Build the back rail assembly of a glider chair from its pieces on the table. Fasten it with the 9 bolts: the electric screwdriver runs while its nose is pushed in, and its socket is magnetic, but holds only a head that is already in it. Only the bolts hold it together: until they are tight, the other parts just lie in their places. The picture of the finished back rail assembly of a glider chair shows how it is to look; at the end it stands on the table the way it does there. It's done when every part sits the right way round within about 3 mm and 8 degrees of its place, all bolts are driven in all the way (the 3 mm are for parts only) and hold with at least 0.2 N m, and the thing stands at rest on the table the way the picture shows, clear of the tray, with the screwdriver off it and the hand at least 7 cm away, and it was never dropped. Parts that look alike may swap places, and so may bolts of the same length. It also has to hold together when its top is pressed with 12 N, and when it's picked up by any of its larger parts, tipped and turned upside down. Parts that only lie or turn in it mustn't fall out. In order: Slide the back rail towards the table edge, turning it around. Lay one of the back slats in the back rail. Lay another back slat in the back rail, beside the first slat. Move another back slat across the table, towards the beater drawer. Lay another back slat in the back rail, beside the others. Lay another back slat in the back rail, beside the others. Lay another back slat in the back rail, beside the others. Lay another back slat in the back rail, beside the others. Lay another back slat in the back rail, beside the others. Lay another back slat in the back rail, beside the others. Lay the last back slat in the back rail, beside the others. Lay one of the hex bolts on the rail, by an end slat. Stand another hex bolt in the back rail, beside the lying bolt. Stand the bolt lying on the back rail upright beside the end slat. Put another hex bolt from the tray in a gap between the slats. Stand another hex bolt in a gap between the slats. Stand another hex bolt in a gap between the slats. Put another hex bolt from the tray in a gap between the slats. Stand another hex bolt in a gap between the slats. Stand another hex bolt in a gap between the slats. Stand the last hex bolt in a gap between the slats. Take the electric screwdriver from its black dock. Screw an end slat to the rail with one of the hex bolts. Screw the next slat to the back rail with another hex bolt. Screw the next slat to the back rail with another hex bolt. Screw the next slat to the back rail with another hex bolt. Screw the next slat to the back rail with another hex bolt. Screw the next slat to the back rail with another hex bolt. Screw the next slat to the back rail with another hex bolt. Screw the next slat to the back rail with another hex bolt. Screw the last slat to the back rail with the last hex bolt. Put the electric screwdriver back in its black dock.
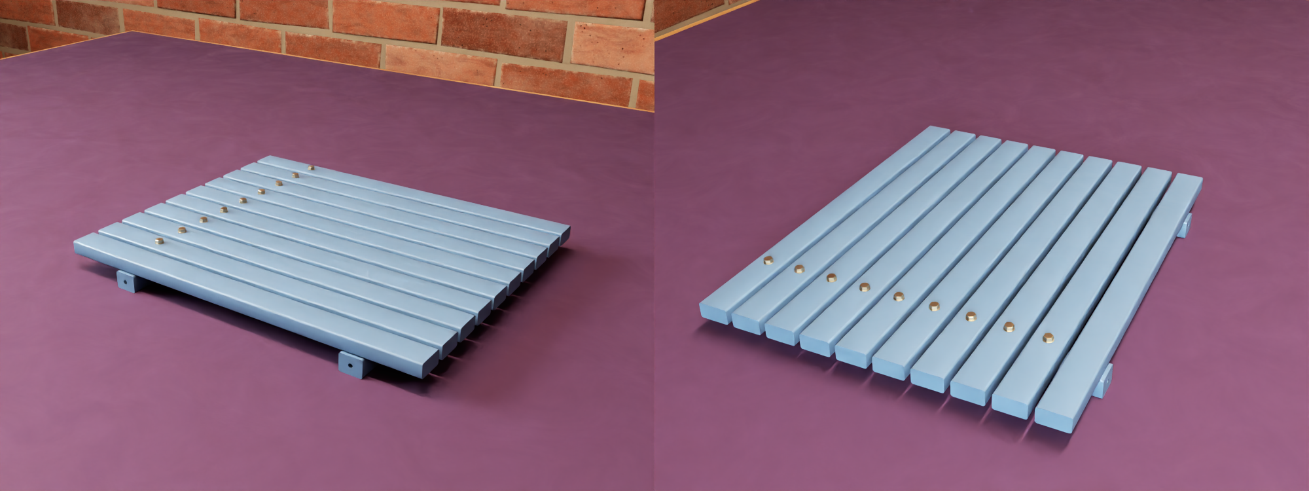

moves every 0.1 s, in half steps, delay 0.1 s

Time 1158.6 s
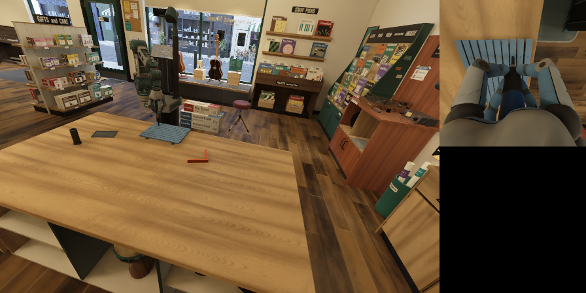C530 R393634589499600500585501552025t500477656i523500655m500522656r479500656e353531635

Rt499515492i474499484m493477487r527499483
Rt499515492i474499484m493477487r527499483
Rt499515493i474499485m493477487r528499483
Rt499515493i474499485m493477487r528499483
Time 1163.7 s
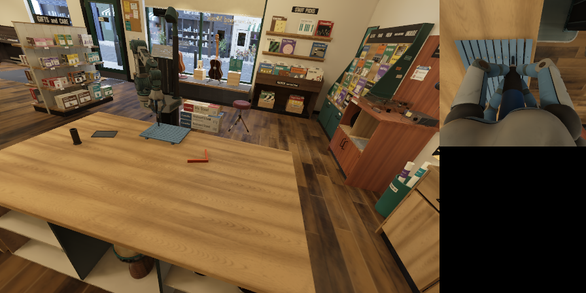C530 R392633589499600500585501552026t500477656i523500655m500522656r479500656e352531636

R500486500t499515493i474499485m493476487r529499482
R500488500t499515493i474499485m493476487r529499482
Rt499515493i474499485m493476487r529499482
Rt499515493i474499485m493476487r529499483
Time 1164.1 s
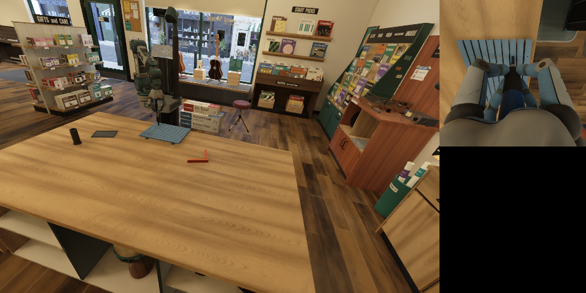C530 R392632589499600500585501552026t500477656i523500655m500522656r479500656e351531637

R500498502t499515493i474499485m493476487r529499483
Rt499515493i474499485m493476487r529499482
Rt499515493i474499485m493476487r529499482
Rt499515493i474499485m493476487r529499482
Rt499515493i474499485m493476487r529499482
Rt499515493i474499485m493476487r529499482
Rt499515493i474499485m493476487r529499482
Rt499515493i474499485m493476487r529499482
Rt499515493i474499485m493476487r529499482
Rt499515493i474499485m493476487r529499482
Rt499515493i474499485m493476487r529499482
Rt499515493i474499485m493476487r529499482
Rt499515493i474499485m493476487r529499482
Rt499515493i474499485m493476487r529499482
Rt499515493i474499485m493476487r529499482
Rt499515493i474499485m493476487r529499482
Rt499515493i474499485m493476487r529499482
Rt499515493i474499485m493476487r529499482
Rt499515493i474499485m493476487r529499482
Rt499515493i474499485m493476487r529499482
Rt499515493i474499485m493476487r529499482
Rt499515493i474499485m493476487r529499482
Rt499515493i474499485m493476487r529499482
Rt499515493i474499485m493476487r529499482
Rt499515493i474499485m493476487r529499482
Rt499515493i474499485m493476487r529499482
Rt499515493i474499485m493476487r529499482
Rt499515493i474499485m493476487r529499482
Rt499515493i474499485m493476487r529499482
Rt499515493i474499485m493476487r529499482
Rt499515493i474499485m493476487r529499482
Rt499515493i474499485m493476487r529499482
Rt499515493i474499485m493476487r529499482
Rt499515493i474499485m493476487r529499482
Rt499515493i474499485m493476487r529499482
Rt499515493i474499485m493476487r529499482
Rt499515493i474499485m493476487r529499482
Rt499515493i474499485m493476487r529499482
Rt499515493i474499485m493476487r529499482
Rt499515493i474499485m493476487r529499482
Rt499515493i474499485m493476487r529499482
Rt499515493i474499485m493476487r529499482
Rt499515493i474499485m493476487r529499482
Rt499515493i474499485m493476487r529499482
Rt499515493i474499485m493476487r529499482
Rt499515493i474499485m493476487r529499482
R502498500t499515493i474499485m493476487r529499482
R517498496t499515493i474499485m493476487r529499482
R535498491t499515493i474499485m493476487r529499482
R559500487t499515493i474499485m493476487r529499482
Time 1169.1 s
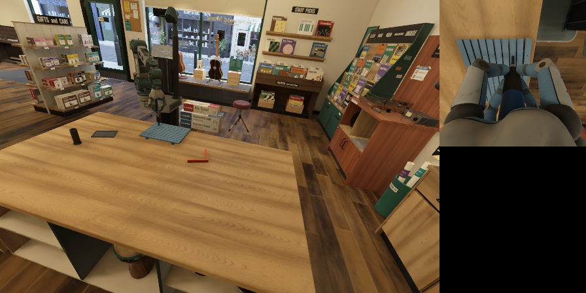C530 R394631589499600500585501552026t500477656i523500655m500522656r479500656e352531636

R578498482t499515493i474499485m493476487r529499482
R588498482t499515493i474499485m493476487r529499482
R590496481t499515493i474499485m493476487r529499482
R588494480t499515493i474499485m493476487r529499482
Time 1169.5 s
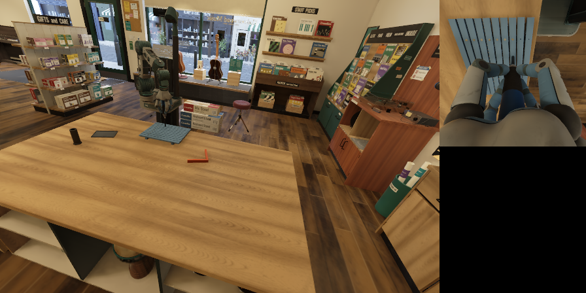C530 R412632585499600501585501552026t500477656i523500655m500522656r479500656e368532627

R583494479t499515493i474499485m493476487r529499482
R566496483t499515493i474499485m493476487r529499482
R546498488t499515493i475499485m493476487r529499482
R521498495t499515493i475499485m493476487r529499482
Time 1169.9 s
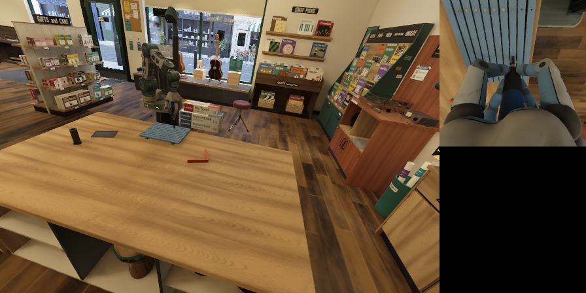C530 R426631581499600501585501552026t500477656i523500655m500522656r479500656e378534623

R506498499t499515493i475499485m493476487r529499482
Rt499515493i474499485m493476487r529499482
Rt499515493i474499485m493476487r529499482
Rt499515493i475499485m493476487r529499482
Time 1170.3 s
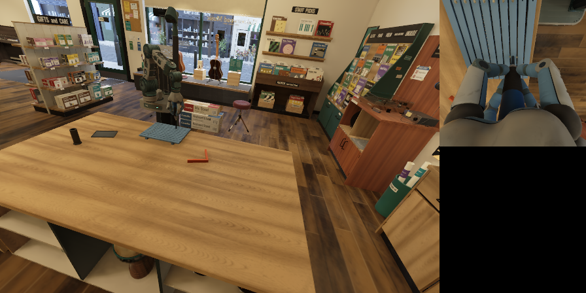C530 R429631581499600500585501552026t500477656i523500655m500522656r479500656e380534622

Rt499515493i475499485m493476487r529499482
Rt499515493i475499485m493476487r529499482
Rt499515493i475499485m493476487r529499482
Rt499515492i475499485m493476486r529499481
Rt499515492i475499485m493476486r529499481
Rt499515493i475499485m493476487r529499482
Rt499515493i475499485m493476487r528499483
Rt499515493i475499485m493476487r528499483
Rt499515492i475499485m493476486r528499482
Rt499515492i475499485m493476486r529499482
Rt499515492i475499485m493476486r529499482
Rt499515493i475499485m493476487r528499483
Rt499515493i475499485m493476487r528499483
Rt499515492i475499485m493476486r528499482
Rt499515492i475499485m493476486r529499482
Rt499515492i475499485m493476486r529499482
Rt499515493i475499485m493476487r528499483
Rt499515493i475499485m493476487r528499483
Rt499515492i475499485m493476486r528499482
Rt499515492i475499485m493476486r529499482
Rt499515492i475499485m493476486r529499482
Rt499515493i475499485m493476487r528499483
Rt499515493i475499485m493476487r528499483
Rt499515492i475499485m493476486r528499482
Rt499515492i475499485m493476486r529499482
Rt499515492i475499485m493476486r529499482
R499498496t499515493i475499485m493476487r528499483
R499498488t499515493i474499485m493476487r528499483
R498500486t499515492i474499485m493476486r528499482
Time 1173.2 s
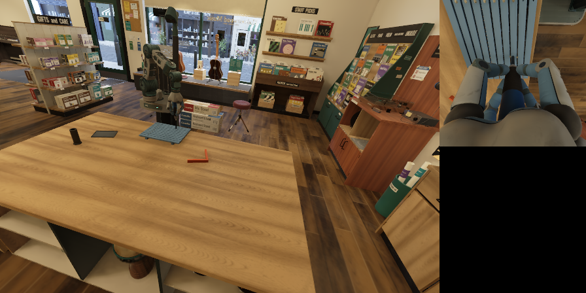C530 R429631579499600500585501552025t500477656i523500655m500522656r479500656e380534621

R499502488t499515492i475499485m493476486r529499482
R500502494t499515492i475499485m493476486r528499482
R500502498t499515493i475499485m493476487r528499483
R500502500t499515493i475499485m493476487r528499483
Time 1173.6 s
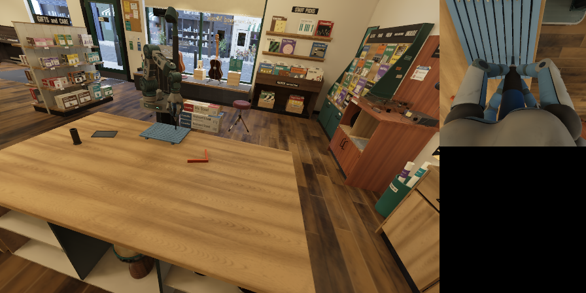C530 R429632578499600500585501552025t500477656i523500655m500522656r479500656e381535620

R500504500t499515492i475499485m493476486r529499482
R500504500t499515492i475499485m493476486r529499482
R500504500t499515492i475499485m493476486r528499482
R500504500t499515493i474499485m493476487r528499483
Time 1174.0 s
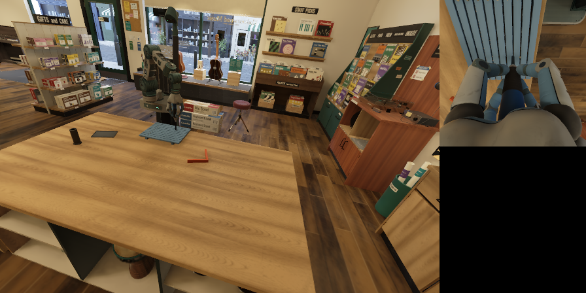C530 R429633578499600500585501552025t500477655i523500655m500522656r479500656e381535620

R500508500t499515493i474499485m493476487r528499483
R500512500t499515493i474499485m493476487r528499483
R500514502t499515492i474499485m493476486r528499482
R499512502t499515493i475499485m493476487r528499483
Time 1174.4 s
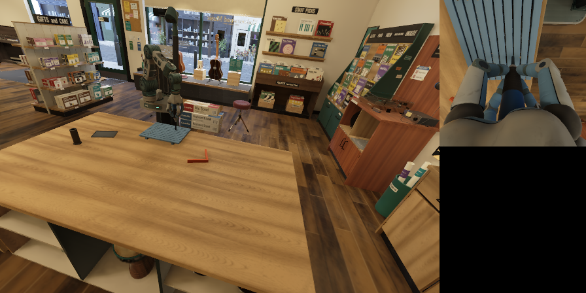C530 R429634578499600500585501552025t500477656i523500655m500522656r479500656e381535619

R499510502t499515492i475499485m493476486r528499483
Rt499515493i474499485m493476487r527499484
Rt499515493i474499485m493476487r527499484
Rt499515493i475499485m493476487r527499484
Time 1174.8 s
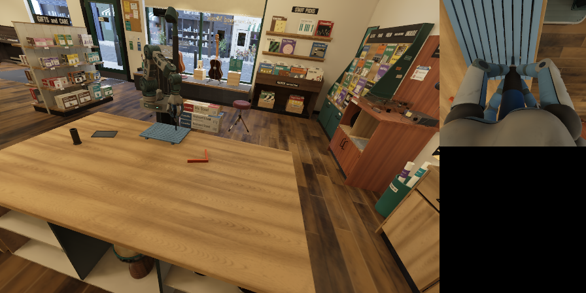C530 R430634578500600500585501553025t500477655i523500655m500522656r479500656e382535619

Rt499515493i475499485m493476487r527499484
Rt499515492i475499485m493476486r527499483
Rt499515493i475499485m493476486r527499483
Rt499515493i475499485m493476487r527499484
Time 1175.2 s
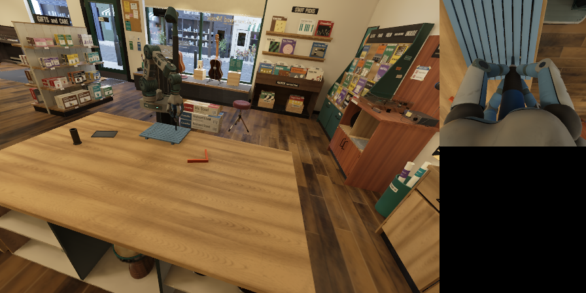C530 R429634578500600500585500553025t500477655i523500655m500522656r479500656e381535620

Rt499515493i475499485m493476486r527499483
R498506500t499515493i475499485m493476486r527499483
R498500500t499515493i475499485m493476486r527499483
R498492500t499515493i475499485m493476486r527499483
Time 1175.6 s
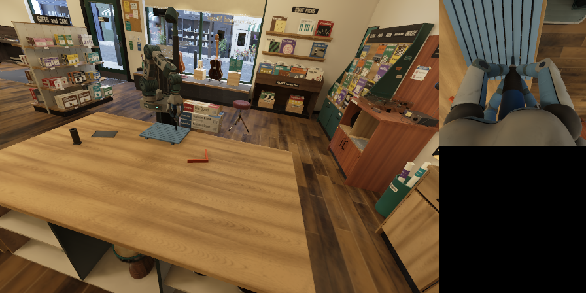C530 R429634578500600500585500553025t500477656i523500655m500522656r479500656e381535620

R500482500t499515493i474499485m493476486r528499483
R500474500t499515492i474499485m493476486r529499482
R497466503t499515492i474499485m493476486r528499482
R489466505t499515493i474499485m493476487r528499483
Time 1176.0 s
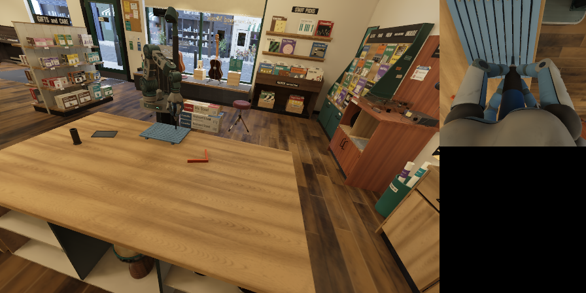C530 R429630578499600500585501552025t500477656i523500655m500522656r479500656e380535620

R467476517t499515493i474499485m493476486r528499483
R442488531t499515493i474499485m493476486r528499483
R422494541t499515493i474499485m493476487r528499483
R415498540t499515493i474499485m493476487r528499483
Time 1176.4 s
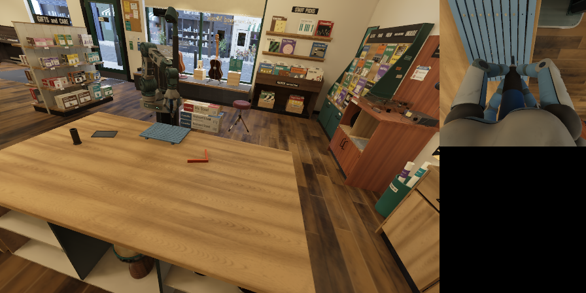C530 R421626583499600500585501552026t500477656i523500655m500522656r479500656e373533625

R416498542t499515493i474499485m493476487r528499483
R418498544t499515492i474499485m493476486r528499482
R429500539t499515492i474499485m493476486r528499482
R445502528t499515493i474499485m493476486r528499483
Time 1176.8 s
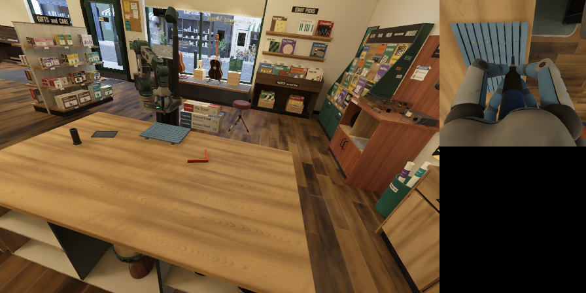C530 R401626592500600499585501552025t500477655i523500655m500522656r479500656e353531637

R469504514t499515493i474499485m493476486r528499483
R489504505t499515493i474499485m493476486r528499483
Rt499515493i474499485m493476486r528499483
R500500500t499515493i474499485m493476486r528499483
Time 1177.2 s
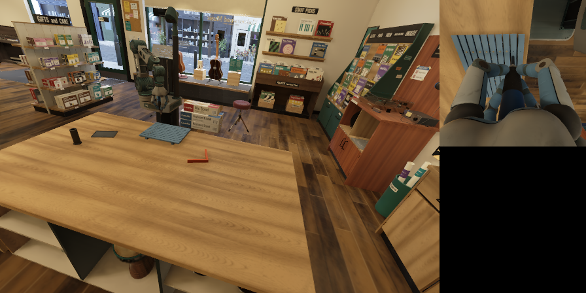C530 R397628594499600500585501552026t500477656i523500655m500522656r479500656e350531639

Rt499515493i474499485m493476486r528499483
Rt499515493i474499485m493476486r528499483
Rt499515493i474499485m493476486r528499483
Rt499515493i474499485m493476486r528499483
Rt499515493i474499485m493476486r528499483
Rt499515493i474499485m493476486r528499483
Rt499515493i474499485m493476486r528499483
Rt499515493i474499485m493476486r528499483
Rt499515493i474499485m493476486r528499483
Rt499515493i474499485m493476486r528499483
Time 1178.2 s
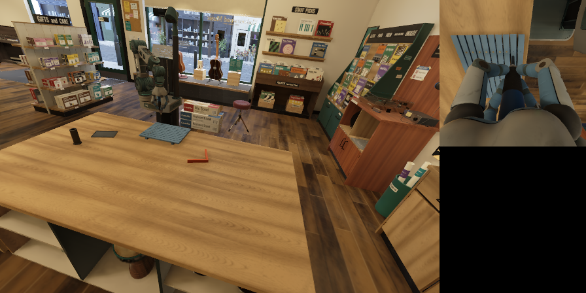C530 R397628594499600500585501552026t500477656i523500655m500522656r479500656e351531639

Rt499515493i474499485m493476486r528499483
Rt499515493i474499485m493476486r528499483
Rt499515493i474499485m493476486r528499483
Rt499515493i474499485m493476486r528499483
Rt499515493i474499485m493476486r528499483
Rt499515492i474499485m493476486r528499483
Rt499515492i474499485m493476486r528499483
Rt499515493i474499485m493476486r528499483
Rt499515493i474499485m494476486r528499483
R498498500t499515493i474499485m494476486r528499483
R491500504t499515493i474499485m494476486r528499483
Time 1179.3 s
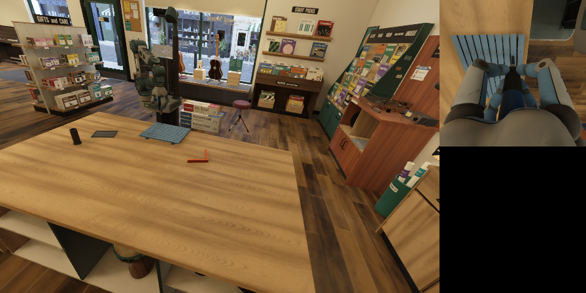C530 R397628594499600500585501552026t500477656i523500655m500522656r479500656e350531639

R483500506t499515493i474499485m494476486r528499483
R483500506t499515493i474499485m494476486r528499483
R489502505t499515493i474499485m494476486r528499483
R497502503t499515493i474499485m494476486r528499483
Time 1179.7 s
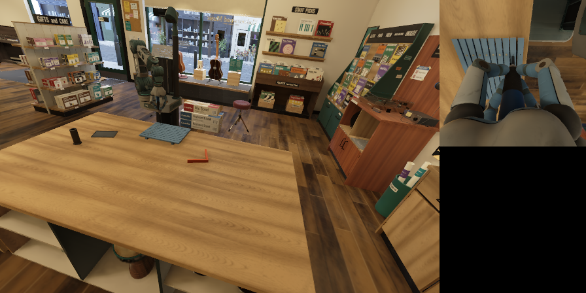C530 R394628596499600500585501552026t500477656i523500655m500522656r479500656e348531641

R498502500t499515493i474499485m494476486r528499483
Rt499515493i474499485m494476486r528499483
R500500500t499515493i474499485m494476486r528499483
R500500500t499515492i474499485m494476486r528499483
